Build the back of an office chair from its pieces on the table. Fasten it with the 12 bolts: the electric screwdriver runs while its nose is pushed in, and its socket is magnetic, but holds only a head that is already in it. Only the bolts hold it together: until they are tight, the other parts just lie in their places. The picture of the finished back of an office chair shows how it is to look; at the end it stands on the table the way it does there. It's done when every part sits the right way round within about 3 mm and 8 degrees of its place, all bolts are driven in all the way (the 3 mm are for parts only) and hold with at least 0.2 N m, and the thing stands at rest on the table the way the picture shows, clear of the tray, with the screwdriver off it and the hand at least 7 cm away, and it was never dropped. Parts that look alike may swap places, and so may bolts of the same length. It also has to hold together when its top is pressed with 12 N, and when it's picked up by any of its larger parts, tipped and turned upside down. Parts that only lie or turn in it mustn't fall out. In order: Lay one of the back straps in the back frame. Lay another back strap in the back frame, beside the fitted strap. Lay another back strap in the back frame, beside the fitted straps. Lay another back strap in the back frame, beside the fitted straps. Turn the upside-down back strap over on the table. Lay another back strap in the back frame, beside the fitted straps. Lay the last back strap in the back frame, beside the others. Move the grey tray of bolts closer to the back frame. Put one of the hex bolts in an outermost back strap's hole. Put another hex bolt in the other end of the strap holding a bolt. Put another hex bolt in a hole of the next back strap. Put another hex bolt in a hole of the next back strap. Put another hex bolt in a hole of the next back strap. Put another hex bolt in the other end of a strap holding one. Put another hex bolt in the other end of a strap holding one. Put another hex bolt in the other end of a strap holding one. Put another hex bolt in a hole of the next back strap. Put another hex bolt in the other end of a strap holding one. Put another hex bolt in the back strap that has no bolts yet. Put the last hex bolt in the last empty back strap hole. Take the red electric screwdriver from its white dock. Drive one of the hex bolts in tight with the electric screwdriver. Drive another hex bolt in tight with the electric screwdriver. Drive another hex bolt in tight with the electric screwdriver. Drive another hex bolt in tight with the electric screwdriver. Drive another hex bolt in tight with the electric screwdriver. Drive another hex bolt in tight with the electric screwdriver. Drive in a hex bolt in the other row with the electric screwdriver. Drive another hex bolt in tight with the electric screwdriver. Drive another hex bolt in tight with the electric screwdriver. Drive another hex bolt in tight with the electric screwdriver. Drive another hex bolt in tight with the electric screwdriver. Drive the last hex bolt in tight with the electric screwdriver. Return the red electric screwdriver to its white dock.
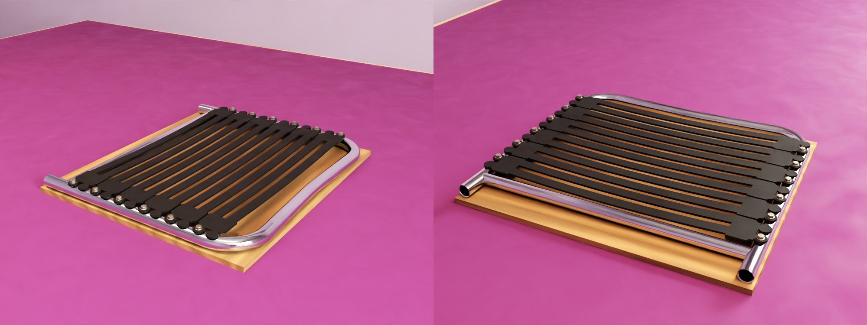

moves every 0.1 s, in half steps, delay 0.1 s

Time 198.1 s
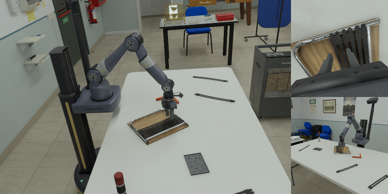C529 R518739611499600499553500415045e471611626

R546472556500438500500
R553478570500428500500
R553484574502428500500
R555490578502426500500
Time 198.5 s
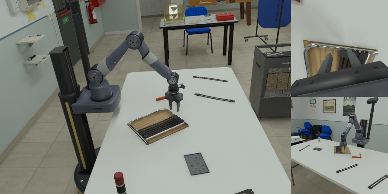C529 R528734624499600499585500448045e473611633

R559494578500426500500
R561496577500428500500
R561496579502428500500
R561500577502428498500
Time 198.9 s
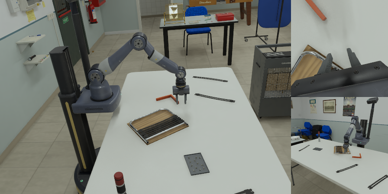C529 R541733641499600499600501501045e478616643

R565504577502424498500
R563506575500422500500
R559506574500424500500
R547506562502434498500
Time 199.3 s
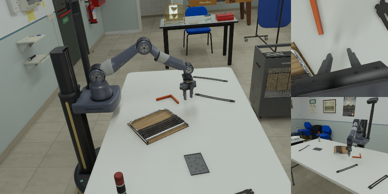C529 R556734658499600499583501556045e485627653

R534506549502442498500
R519504529500460500500
R511504516500476500500
R504502504502490498500
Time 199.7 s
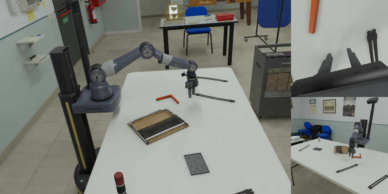C529 R563735668499600499556501583045e488637659

hold
R498496500500500500500
R498498500
hold
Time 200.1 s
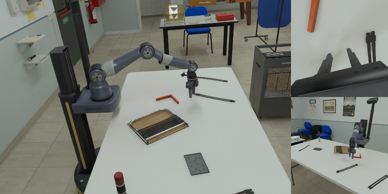C529 R563735668500600500554500584045e488638659

R498498498
hold
B501502500
B508509500
B519520500
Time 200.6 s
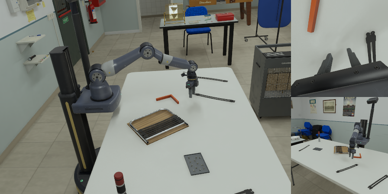C529 R563735668500600500554500584045e488638659

B528529500
B532535500
B533536500
B528530500
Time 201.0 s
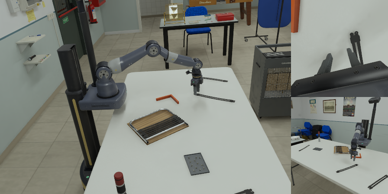C529 R575735679500600500554500584045e500638670

B519520500
B508509500
hold
hold
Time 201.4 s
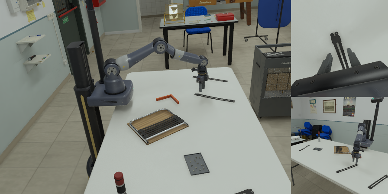C529 R585736688500600500554501584045e510637678

hold
hold
hold
hold
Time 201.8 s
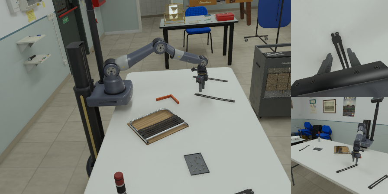C529 R584735687500600500554500584045e510638678

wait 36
R498500498
R502516496
R506532492
R506538492
R504534494
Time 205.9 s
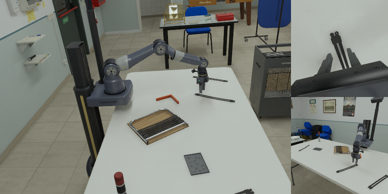C529 R585739687500600500554500584045e511641678

R502528496
R500520498
R500512498
R498508498
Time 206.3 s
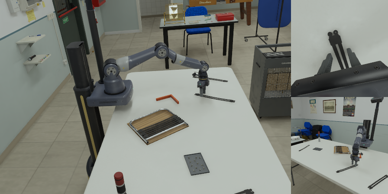C529 R586746686500600500554500584045e512647678

R498504498
R498502500
hold
hold
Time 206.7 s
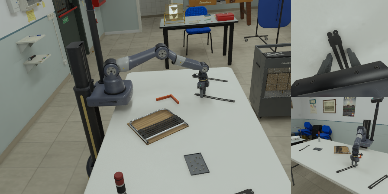C529 R586747686500600500554500584045e512648678

R498498500500500500494
hold
R498498498
R498498498500500500494
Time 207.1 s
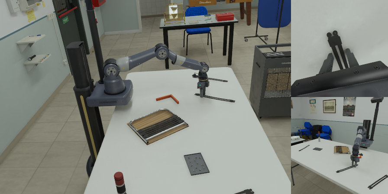C529 R586748686500600500554500584039e512648678

hold
R498498500500500498494
hold
R498496498500500500494
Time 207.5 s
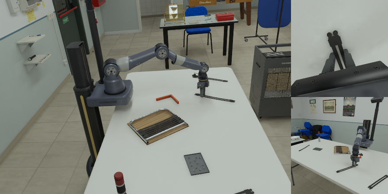C529 R586748686500600500554500584028e512647678

hold
hold
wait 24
R498492500
R494484496500498500500
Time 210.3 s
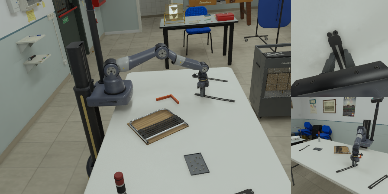C529 R586747686500600499554500584028e512647678

R485476487500496500500
R473474473500494500500
R454474462500488500500
R436474453500482500500
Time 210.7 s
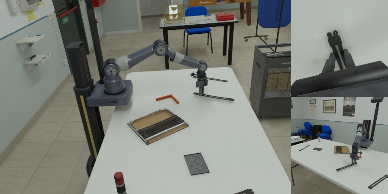C529 R582743682500600499550500586028e511641676

R428478445500480500500
R428484443500480500500
R425486439500480500500
R423488437500480502500
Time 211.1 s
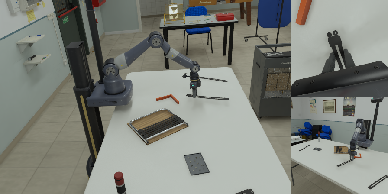C529 R566739671501600500537500593028e505624670

R423490437500480502500
R423492441500482500500
R423490441500482500500
R423490439498482502500
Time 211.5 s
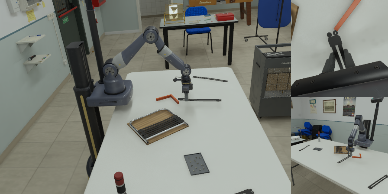C529 R549737657500600500522500597028e498613662

R419492437498482502500
R419494441500482500500
R422492445500480500500
R424488443500480500500
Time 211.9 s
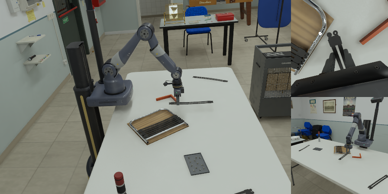C529 R532736644500600500508500600028e490605654

R425488439500482500500
R427490437500482500500
R429492439498482502500
R431492441498482502500
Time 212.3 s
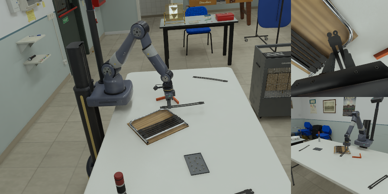C529 R516733631500600501493499600028e482599646

R432496443500482500500
R428496443500480500500
R425492441498480500500
R423490439498480500500
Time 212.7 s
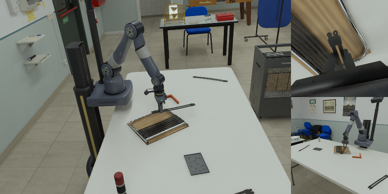C529 R501732618500600501479499598028e474596637

R425496441500480502500
R429502439500480502500
R429502437498480500500
R433502441498480500500
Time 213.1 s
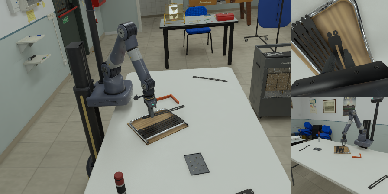C529 R485732604500600501464499593028e464595628

R444502452498482500500
R457502466500484502500
R469504479500488502500
R484504489
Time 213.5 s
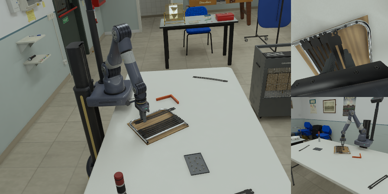C529 R473732595500600501452499588028e456595621

R494502496
hold
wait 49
R500500500
R502514502500498498500
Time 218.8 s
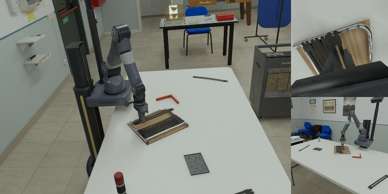C529 R472733594499600500451499587028e455595620

R506534504
R506536502
R504528502
R500518502
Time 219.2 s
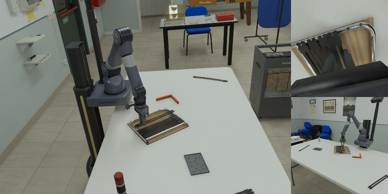C529 R473739594500600500450500587028e458599616

R500510502
R498506502
R498504502
hold
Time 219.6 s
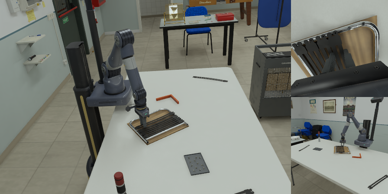C529 R473742594500600500450500587028e459602614

hold
R500500500
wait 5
R498500502500500500515
R498500502500500500504
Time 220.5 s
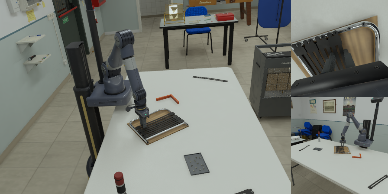C529 R473742594500600500450500587028e460602614

hold
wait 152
R500498500
R500494500
R502488502500500500513
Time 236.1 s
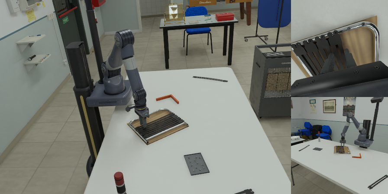C529 R473742595500600500450500587032e460602614

R508484510
R517482521
R532480543502504502500
R545482560504510506500
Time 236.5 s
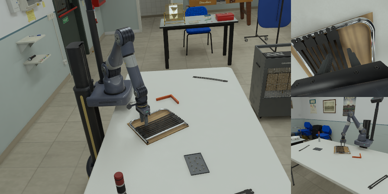C529 R476738598500600501451500587045e460600617

R553486568506510508500
R557490568506508508500
R559490570506508508500
R559490572504506508500
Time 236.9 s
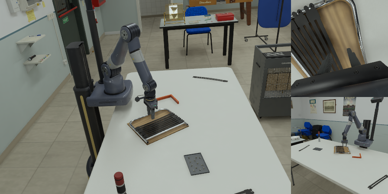C529 R488736612494600504457493590045e468597627

R559490572502506506500
R559492572500506506500
R559494572500506506500
R559496572500506506500
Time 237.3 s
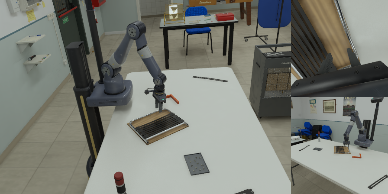C529 R501734628489599505462491592045e476598639

R559496570498506506500
R559498572496506504500
R559498572496508502500
R561496571496510502500
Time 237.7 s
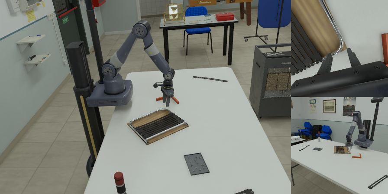C529 R514733644484599503467492594045e484600651

R561496573496512502500
R561498575496512500500
R563498577496514498500
R561500573496516498500
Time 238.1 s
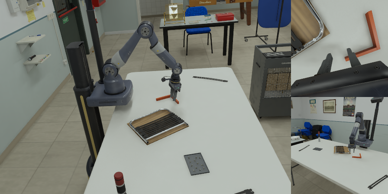C529 R528733661484599501476495597045e490604662

R563500571496516498500
R565500571496518498500
R561500569496518496500
R559502572496520496500
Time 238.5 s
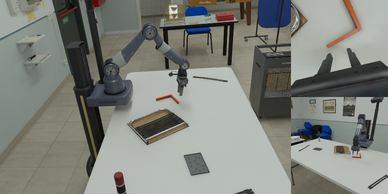C529 R543733677484599499489499599045e496610672

R559502574496522494500
R559502572496522494500
R559502570498524494500
R561504571498526492500
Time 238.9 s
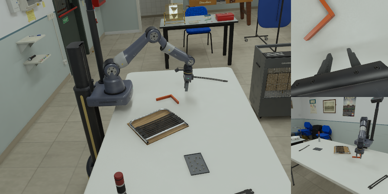C529 R556733693488599497506503600045e500618681

R559502570498526492500
R561500567500528492500
R565500569500530490500
R563502569501532488500
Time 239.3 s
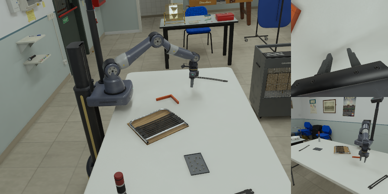C529 R570734708493600498527504596045e505630689

R555502560502532490500
R540500544502526492500
R527500531502518494500
R517500521502512496500
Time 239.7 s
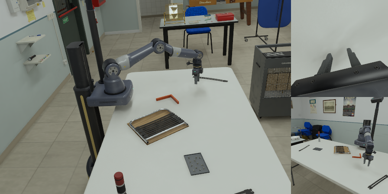C529 R581735721499600499547501588045e507643696

R508500510
hold
hold
hold
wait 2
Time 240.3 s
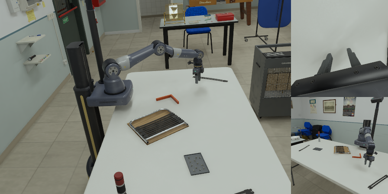C529 R583735723500600500550500586045e508647697

hold
B500505500
B500516500
B500530500
B500542500
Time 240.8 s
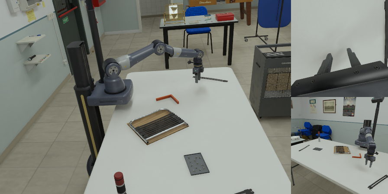C529 R584735727500600500550500586045e508647700

B500551500
B500557500
B500559500
B500557500
